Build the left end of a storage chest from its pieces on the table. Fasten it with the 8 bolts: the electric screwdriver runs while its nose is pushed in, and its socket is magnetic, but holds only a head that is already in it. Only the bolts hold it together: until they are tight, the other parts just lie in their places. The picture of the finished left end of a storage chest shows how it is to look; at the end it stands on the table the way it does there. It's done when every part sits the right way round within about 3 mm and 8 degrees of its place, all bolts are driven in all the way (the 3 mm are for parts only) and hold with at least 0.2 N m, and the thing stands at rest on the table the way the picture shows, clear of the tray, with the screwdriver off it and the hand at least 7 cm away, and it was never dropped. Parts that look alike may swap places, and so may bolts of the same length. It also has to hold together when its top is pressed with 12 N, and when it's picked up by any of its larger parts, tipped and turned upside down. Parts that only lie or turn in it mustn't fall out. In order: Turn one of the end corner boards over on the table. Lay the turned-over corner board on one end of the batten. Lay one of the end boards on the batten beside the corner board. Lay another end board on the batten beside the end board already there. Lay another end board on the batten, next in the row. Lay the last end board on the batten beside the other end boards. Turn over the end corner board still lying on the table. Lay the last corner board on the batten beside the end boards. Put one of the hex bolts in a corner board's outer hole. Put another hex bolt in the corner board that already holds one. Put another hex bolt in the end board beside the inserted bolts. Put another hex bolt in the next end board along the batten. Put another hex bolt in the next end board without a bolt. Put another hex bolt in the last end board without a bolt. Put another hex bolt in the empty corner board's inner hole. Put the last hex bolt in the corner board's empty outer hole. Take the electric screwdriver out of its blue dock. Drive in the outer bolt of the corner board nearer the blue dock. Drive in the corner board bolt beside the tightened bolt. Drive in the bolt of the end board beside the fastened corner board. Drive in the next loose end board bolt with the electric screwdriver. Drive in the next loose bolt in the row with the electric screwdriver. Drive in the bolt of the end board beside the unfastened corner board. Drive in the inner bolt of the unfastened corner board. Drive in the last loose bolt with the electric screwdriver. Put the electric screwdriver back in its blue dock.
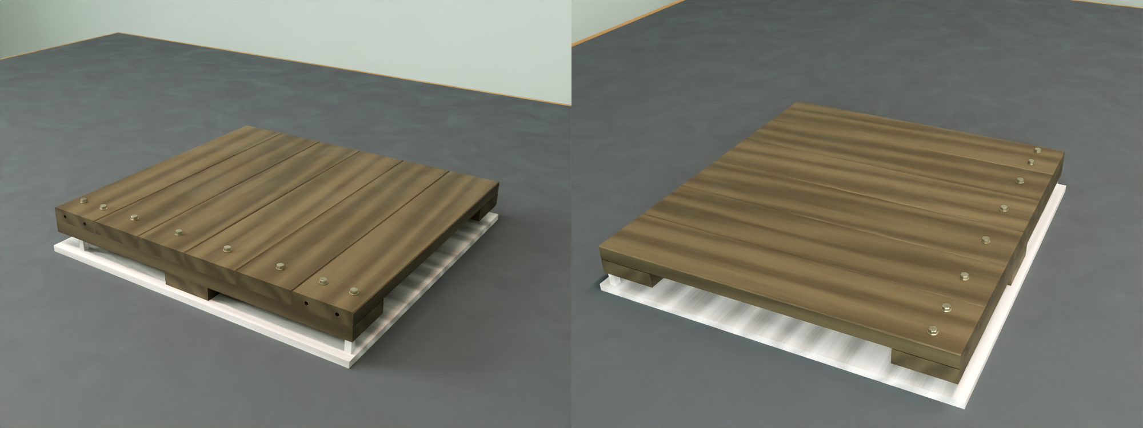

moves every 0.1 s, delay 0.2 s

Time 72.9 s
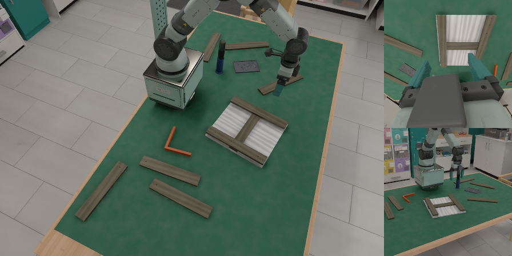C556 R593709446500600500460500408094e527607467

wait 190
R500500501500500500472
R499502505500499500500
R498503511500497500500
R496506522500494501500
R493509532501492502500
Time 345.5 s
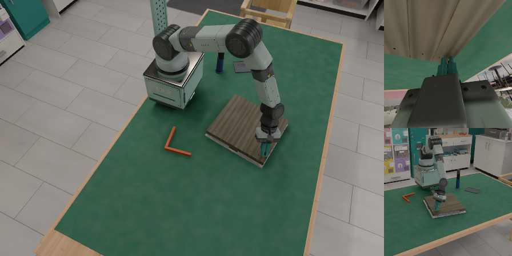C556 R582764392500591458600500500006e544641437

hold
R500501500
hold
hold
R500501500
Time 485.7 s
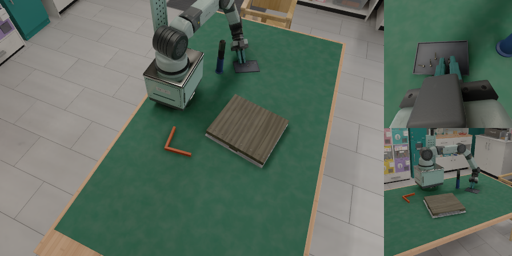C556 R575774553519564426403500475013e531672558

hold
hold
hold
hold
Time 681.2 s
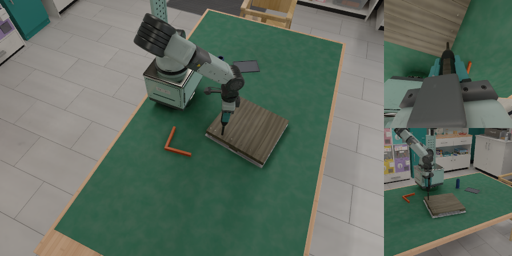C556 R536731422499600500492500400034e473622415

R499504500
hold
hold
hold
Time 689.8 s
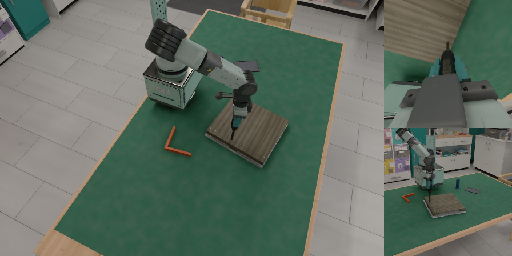C556 R547730414499600500493499400034e481625413

R500504500
hold
hold
R500504501
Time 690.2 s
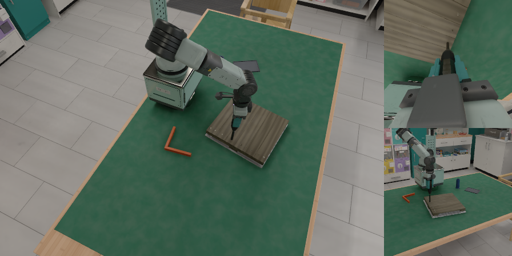C556 R547730414499600500493500400034e481625413

hold
hold
R499505500
hold
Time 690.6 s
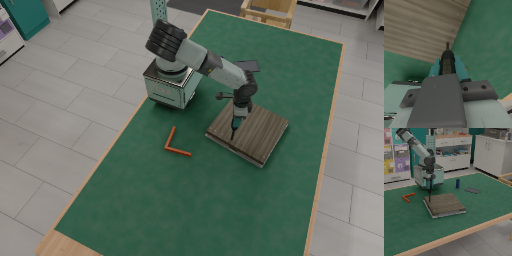C556 R547731414499600500493500400034e481625413

R500504501
R500504501
hold
hold
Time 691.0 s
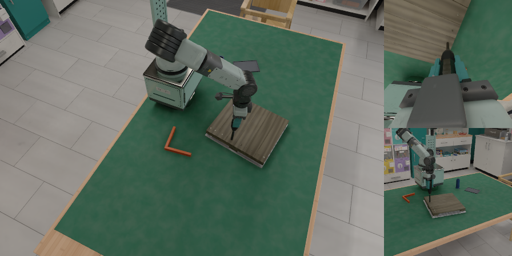C556 R547731414499600500493500400034e481625413

hold
R500505501
hold
hold
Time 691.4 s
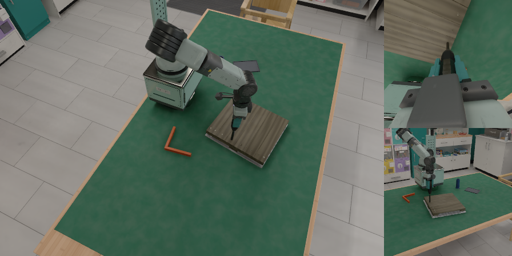C556 R547731414499600500493500400034e481625413

R499504500
hold
hold
R500504501
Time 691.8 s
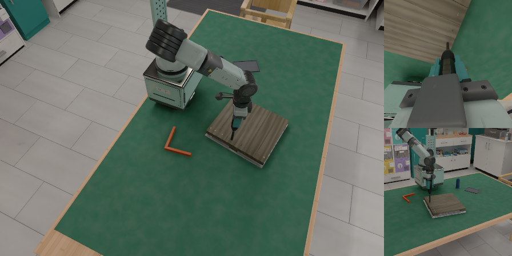C556 R547731414499600500493500400034e481625413

hold
hold
hold
R500505500
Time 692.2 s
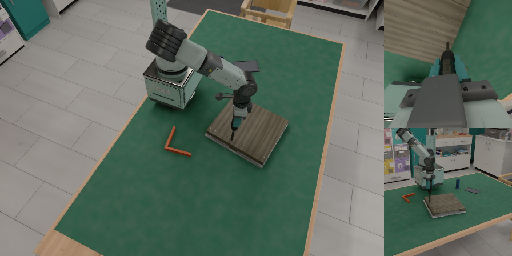C556 R547731414499600500493500400034e481625413

hold
hold
R499504501
hold
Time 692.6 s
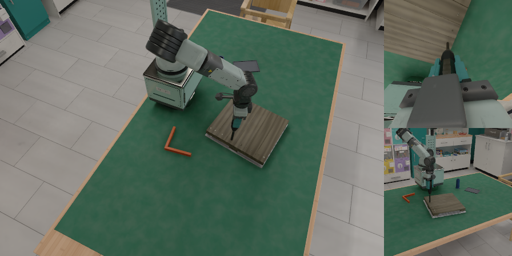C556 R547731414499600500493500400034e481625412

hold
hold
R500505501
hold
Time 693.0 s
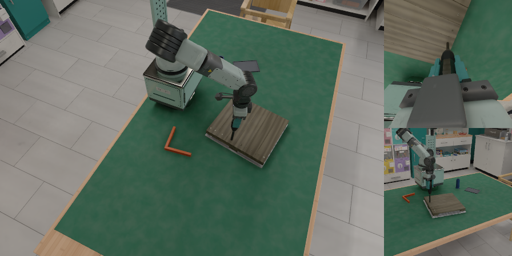C556 R547731414499600500493500400034e481625413

hold
hold
hold
hold
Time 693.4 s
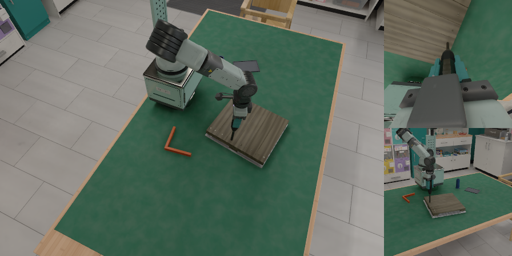C556 R547731414499600500493500400034e481625412

hold
hold
hold
hold
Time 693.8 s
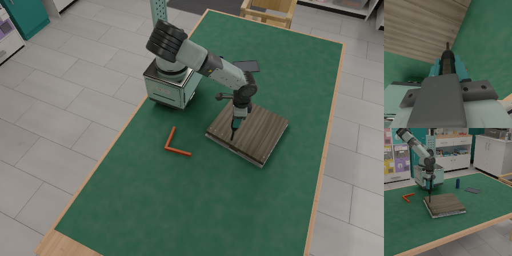C556 R547732414499600500493500400034e481625412

hold
hold
R500504501
R500505500
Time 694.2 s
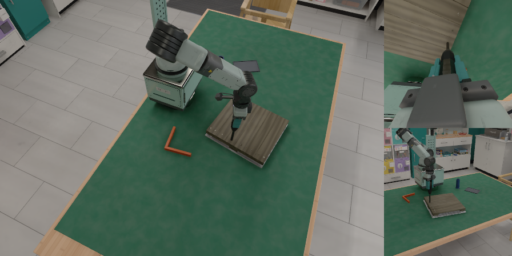C556 R547732414499600500493500400034e481625412

hold
R499504501
hold
R500504501
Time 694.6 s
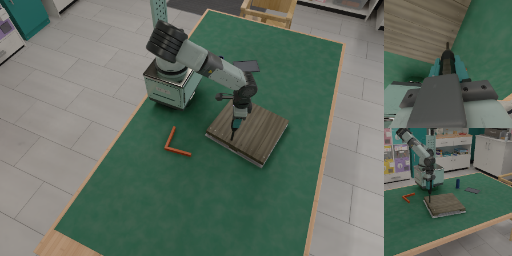C556 R547732414499600500493500400034e481625412

hold
hold
hold
hold
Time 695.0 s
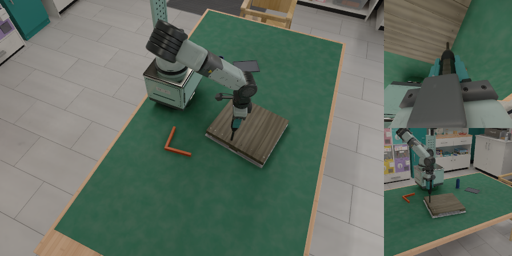C556 R547732414499600500493500400034e481625412

hold
R500505501
hold
hold
R500504501
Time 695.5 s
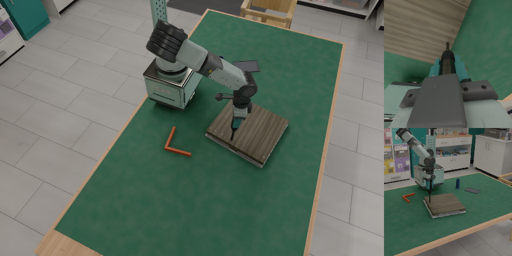C556 R547732414499600500493500400034e481625412

hold
hold
hold
hold
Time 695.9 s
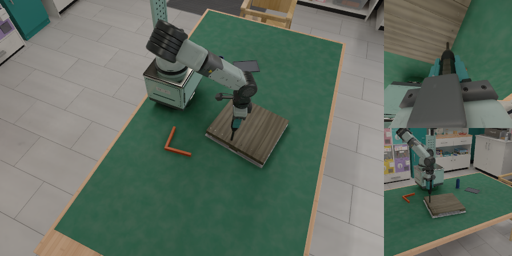C556 R547732414499600500493500400034e482625412

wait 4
Re600431607
hold
R500500498502500500500
hold
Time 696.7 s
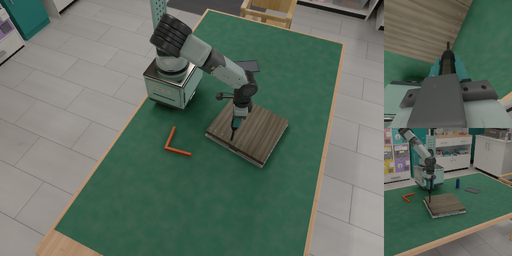C556 R547732415498600498494498400034e484622415

hold
hold
hold
hold
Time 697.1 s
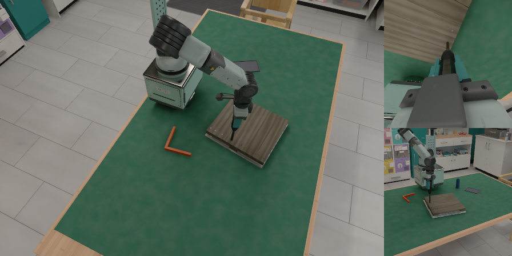C556 R547731414498600500495500400034e484623415

hold
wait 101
R500500502
R499496502
R500492501
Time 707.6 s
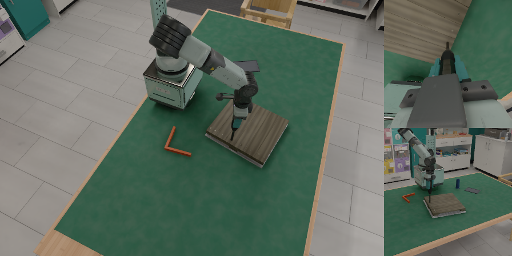C556 R547731414498600500495500400034e484623415

R504488498
R509486493
R519491486500500501500
R526497481
